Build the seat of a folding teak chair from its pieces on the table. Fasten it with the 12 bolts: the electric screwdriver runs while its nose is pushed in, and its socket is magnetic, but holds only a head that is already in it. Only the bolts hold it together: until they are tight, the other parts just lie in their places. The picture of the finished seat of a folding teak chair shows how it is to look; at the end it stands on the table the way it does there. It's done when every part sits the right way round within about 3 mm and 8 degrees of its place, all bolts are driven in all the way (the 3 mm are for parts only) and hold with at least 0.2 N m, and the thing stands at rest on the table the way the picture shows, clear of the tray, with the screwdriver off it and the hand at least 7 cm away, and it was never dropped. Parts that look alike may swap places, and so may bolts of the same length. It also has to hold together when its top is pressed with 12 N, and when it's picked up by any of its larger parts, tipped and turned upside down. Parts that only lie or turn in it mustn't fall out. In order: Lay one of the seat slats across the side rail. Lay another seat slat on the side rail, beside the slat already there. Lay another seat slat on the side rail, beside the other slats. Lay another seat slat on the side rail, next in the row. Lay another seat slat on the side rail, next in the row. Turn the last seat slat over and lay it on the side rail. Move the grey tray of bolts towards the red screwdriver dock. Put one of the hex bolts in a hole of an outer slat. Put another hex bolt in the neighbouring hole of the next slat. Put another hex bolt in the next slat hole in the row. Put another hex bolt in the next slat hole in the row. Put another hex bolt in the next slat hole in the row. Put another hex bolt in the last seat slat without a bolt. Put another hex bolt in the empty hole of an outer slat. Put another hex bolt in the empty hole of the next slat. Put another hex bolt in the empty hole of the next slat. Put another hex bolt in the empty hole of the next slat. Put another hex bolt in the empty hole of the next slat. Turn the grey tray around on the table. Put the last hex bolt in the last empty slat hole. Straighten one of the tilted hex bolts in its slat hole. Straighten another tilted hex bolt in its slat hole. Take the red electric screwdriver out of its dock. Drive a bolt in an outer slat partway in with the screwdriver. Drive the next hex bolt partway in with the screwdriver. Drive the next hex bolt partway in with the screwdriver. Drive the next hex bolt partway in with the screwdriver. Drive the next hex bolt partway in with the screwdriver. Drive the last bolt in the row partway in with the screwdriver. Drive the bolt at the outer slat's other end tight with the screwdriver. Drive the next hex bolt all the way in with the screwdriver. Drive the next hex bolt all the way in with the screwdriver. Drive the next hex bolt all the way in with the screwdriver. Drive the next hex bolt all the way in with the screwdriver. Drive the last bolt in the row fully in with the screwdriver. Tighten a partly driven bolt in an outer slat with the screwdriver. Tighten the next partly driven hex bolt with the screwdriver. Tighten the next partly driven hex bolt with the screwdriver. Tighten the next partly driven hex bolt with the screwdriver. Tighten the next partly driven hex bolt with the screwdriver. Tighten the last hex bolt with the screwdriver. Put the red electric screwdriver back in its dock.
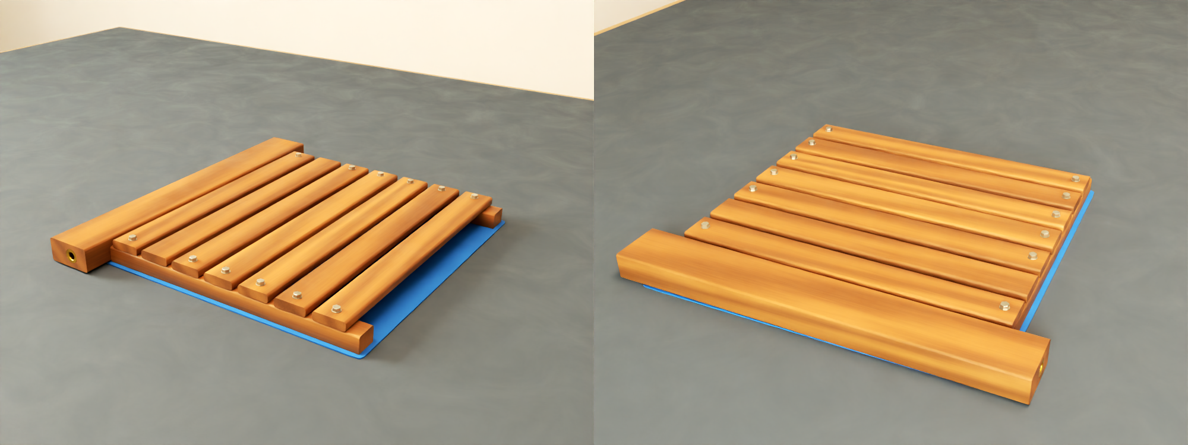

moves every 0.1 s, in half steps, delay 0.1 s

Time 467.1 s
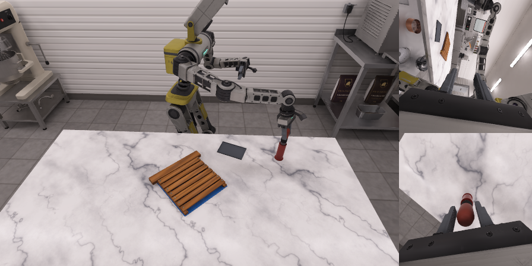C540 R611704481516598487438500422043e531646500 L567685613467499406500400501040e522700697

R500514500
hold
hold
R500498500500500500460
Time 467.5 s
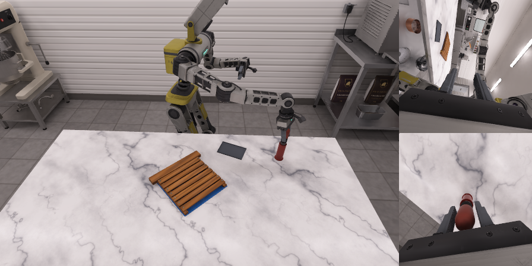C540 R611707481516598487438500422043e532647501 L567685613467499406500400501040e522700697

R500500500500500500460
R500500500500500500468
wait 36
R500496500
R500486500
R500476500
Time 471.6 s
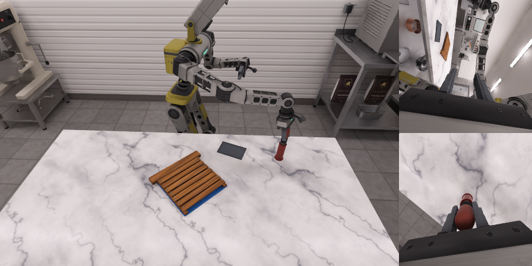C540 R611707481516598487438500422032e531647501 L567685613467499406500400501040e522700697

R503468499
R503456499
R499438502
R497424503
